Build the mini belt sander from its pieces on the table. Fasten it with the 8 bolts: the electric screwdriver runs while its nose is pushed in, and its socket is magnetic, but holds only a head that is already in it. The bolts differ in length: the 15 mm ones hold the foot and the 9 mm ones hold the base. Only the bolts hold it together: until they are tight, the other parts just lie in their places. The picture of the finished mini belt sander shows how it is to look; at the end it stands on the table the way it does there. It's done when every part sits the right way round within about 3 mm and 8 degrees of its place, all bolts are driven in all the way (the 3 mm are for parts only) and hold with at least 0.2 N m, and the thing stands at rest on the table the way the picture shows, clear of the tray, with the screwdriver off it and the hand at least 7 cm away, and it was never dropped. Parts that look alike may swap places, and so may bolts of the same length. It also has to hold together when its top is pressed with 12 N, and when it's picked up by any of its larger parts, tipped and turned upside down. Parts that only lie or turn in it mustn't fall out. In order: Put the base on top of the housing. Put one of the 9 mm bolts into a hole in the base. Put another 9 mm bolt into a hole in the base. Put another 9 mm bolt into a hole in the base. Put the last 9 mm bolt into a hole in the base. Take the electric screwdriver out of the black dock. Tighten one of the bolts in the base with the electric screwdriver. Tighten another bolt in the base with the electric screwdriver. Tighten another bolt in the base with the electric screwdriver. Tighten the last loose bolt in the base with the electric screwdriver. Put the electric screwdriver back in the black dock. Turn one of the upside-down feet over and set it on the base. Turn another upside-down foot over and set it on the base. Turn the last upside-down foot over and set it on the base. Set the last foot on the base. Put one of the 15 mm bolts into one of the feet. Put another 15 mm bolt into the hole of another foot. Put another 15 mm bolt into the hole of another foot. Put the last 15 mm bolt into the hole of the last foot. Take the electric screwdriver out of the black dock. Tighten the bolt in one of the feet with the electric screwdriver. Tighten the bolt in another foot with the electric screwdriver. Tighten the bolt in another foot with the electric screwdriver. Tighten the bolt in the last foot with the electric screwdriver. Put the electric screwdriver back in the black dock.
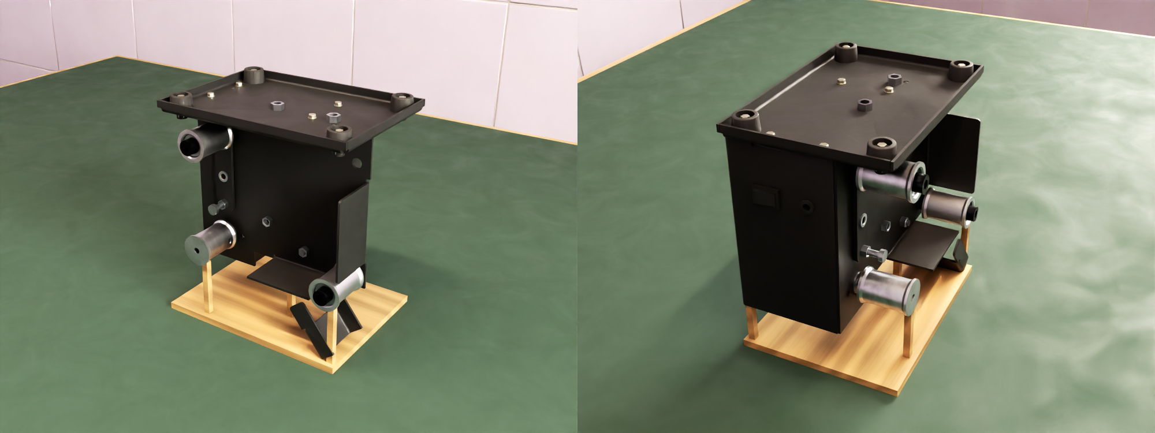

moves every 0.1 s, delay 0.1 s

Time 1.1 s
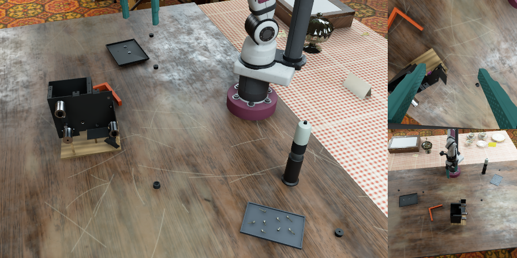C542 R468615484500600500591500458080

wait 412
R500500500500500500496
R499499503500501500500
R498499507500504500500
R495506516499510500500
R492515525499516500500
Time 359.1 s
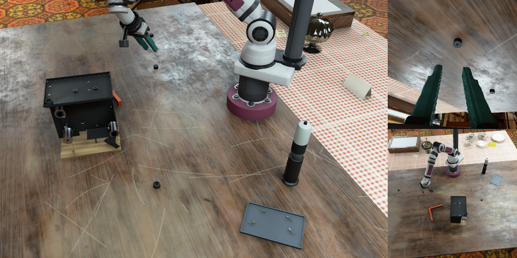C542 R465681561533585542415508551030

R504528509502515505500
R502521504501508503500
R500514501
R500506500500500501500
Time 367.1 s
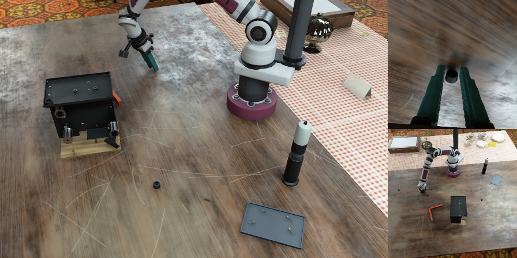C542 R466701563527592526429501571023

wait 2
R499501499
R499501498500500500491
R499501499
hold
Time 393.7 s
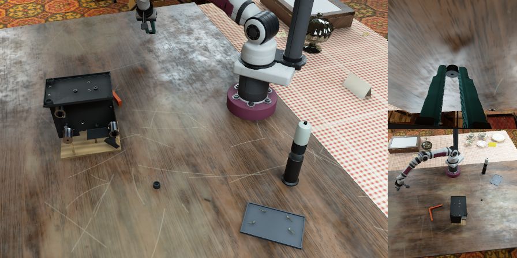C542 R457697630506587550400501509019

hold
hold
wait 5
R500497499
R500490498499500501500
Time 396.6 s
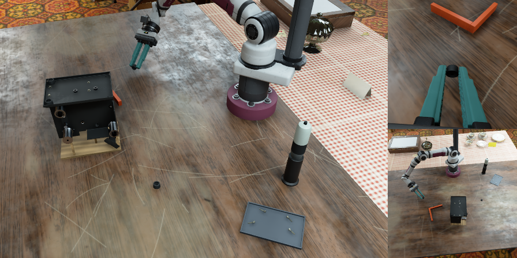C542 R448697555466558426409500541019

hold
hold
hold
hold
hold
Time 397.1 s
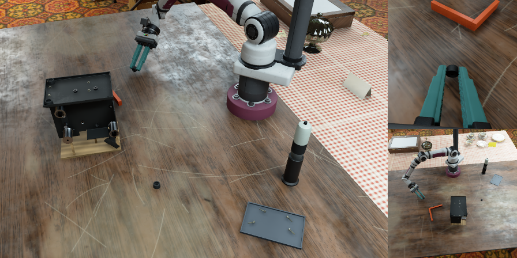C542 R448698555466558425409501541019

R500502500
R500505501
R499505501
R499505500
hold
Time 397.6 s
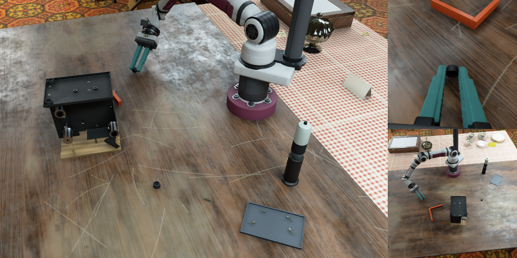C542 R448699555467557425409501541019

R500502500500500500515
R500501501500500500505
hold
R500500500505501498500
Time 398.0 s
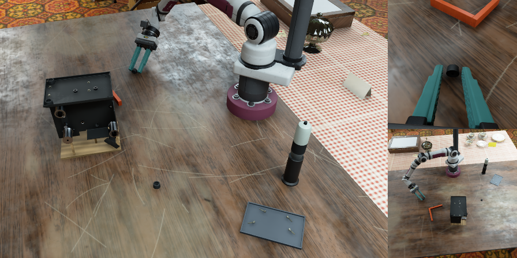C542 R447700555467557425409501541034

R500500499511501495500
R500500498517500492500
R500500499521499490500
R500501500524499489500
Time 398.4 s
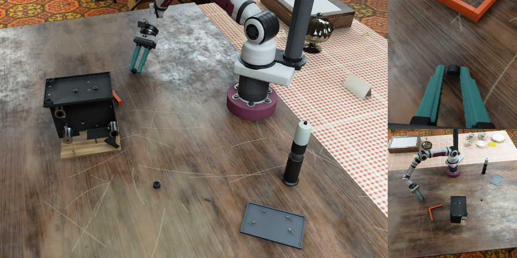C542 R447701555470570435409501542024

R500501500527500487500
R499500499529500486500
R499499499529500486500
R499500499529500487500
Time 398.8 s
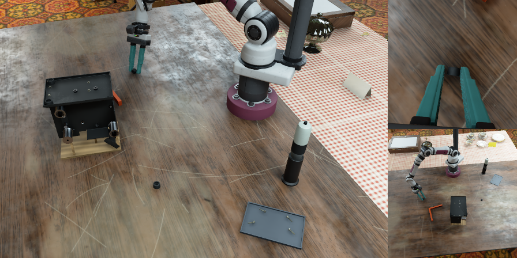C542 R448701555486593467409501542024

R500501498529499487500
R499501498527499487500
R499501499525500488500
R499500500522501490500
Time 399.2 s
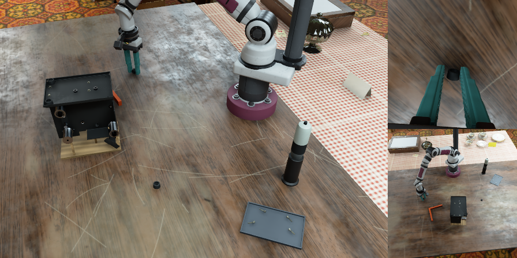C542 R447701554505600507409501542024

R500500499519500492500
R500500499512500495500
R500500499505500498500
hold
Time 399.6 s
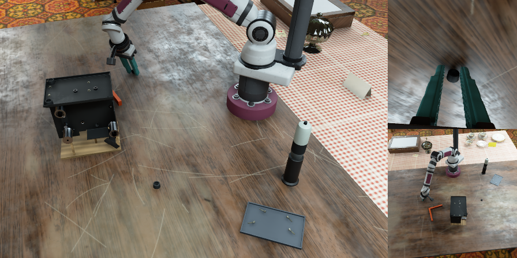C542 R447701554516593533409501542024

hold
hold
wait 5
R498501499500503500500
R497501497500506500490
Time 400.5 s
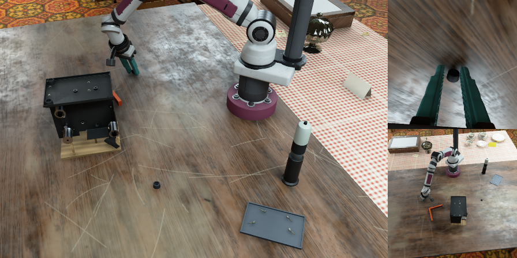C542 R447701554517593534410501543024

hold
R499500499
hold
hold
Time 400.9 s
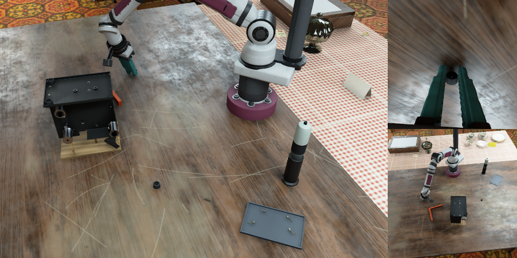C542 R446701553519593533412501547017

R500498500
R500495500500500500494
R499492501
R499490501
R500492501
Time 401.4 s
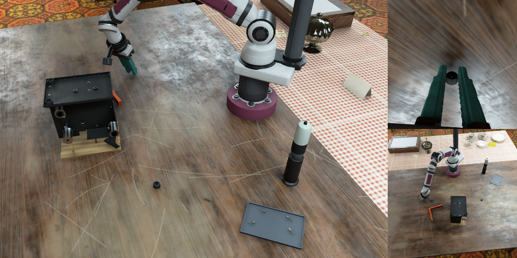C542 R446699553518593533412501547017

hold
hold
hold
hold
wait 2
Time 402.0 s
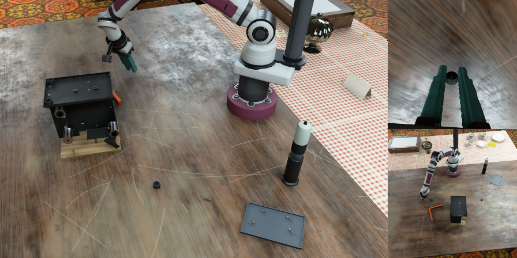C542 R446697554518593533412501547017

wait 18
R500495499500500501500
R501487496499500502500
R504476491496499505500
R508466486493499508500
R511459482490498510500
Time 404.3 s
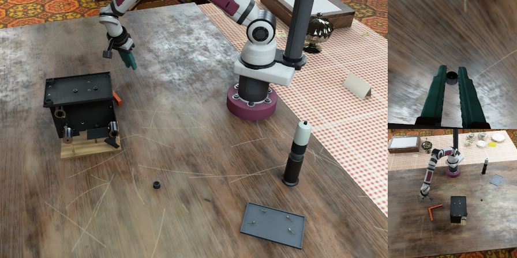C542 R446691552514594531411498546017

R513456479488498511500
R513456475487498510500
R513457472487498509500
R512458470488498507500
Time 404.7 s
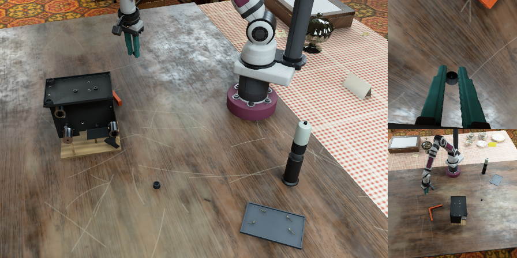C542 R451673543497599516411490544017

R512459469488497505500
R513463466489497503500
R514468462490497502500
R514476457491497502500
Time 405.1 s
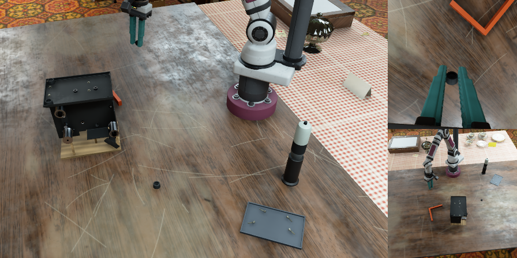C542 R457656529487599501410488543017

R512484453490498503500
R508492448489497504500
R503497445487497504500
R499500444484497506500
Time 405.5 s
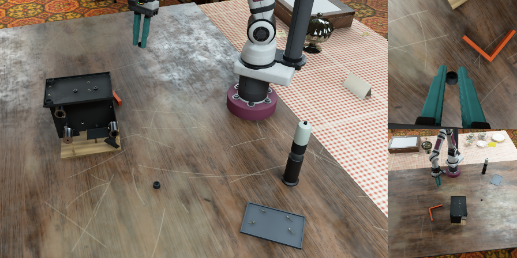C542 R461649509482598487409489541017

R496501445480497508500
R492500446476496509500
R487496448473496509500
R483493449469496508500
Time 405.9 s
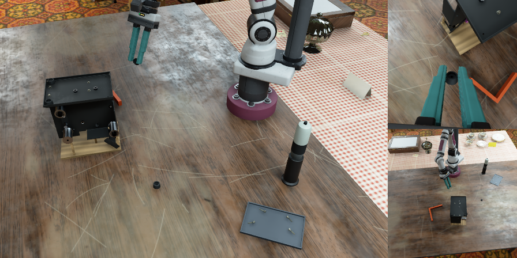C542 R460650486474589462409490539017

R480492450467495508500
R478491453467495508500
R479490457468496507500
R482493465473497505500
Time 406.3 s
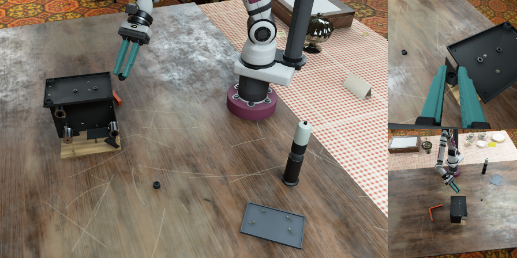C542 R452647464470560426407497536017

R486500474480498504500
R491505484487499503500
R496509493493499501500
R498508497497500500500
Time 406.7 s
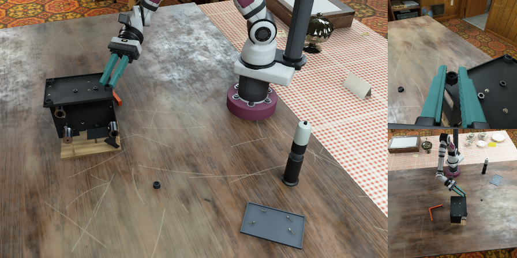C542 R446646453470534411405502532017

R499504499
hold
hold
hold
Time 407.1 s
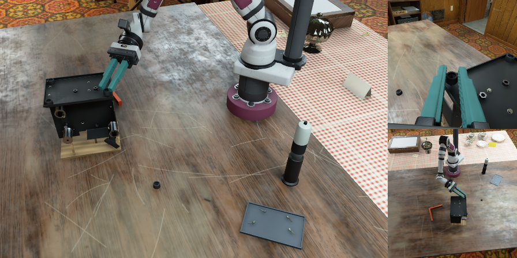C542 R445648452470531410405503532017

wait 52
R500501500
R501503500
R501504500
R501504500
R500504501
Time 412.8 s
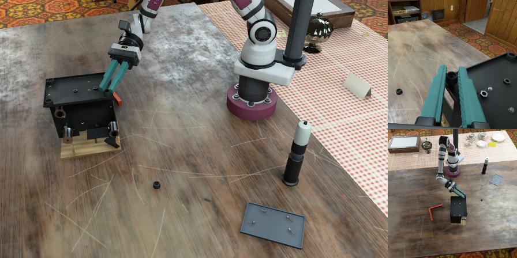C542 R445650452470531410405503532017

R500503501
R500503500
hold
R500502500
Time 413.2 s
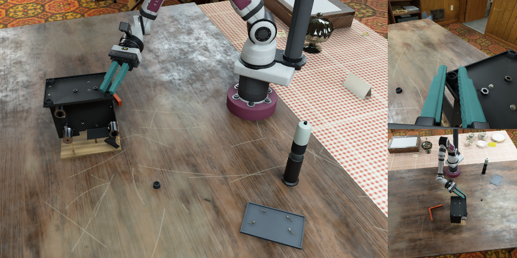C542 R445651452470531410405503532017

hold
hold
R500502500
hold
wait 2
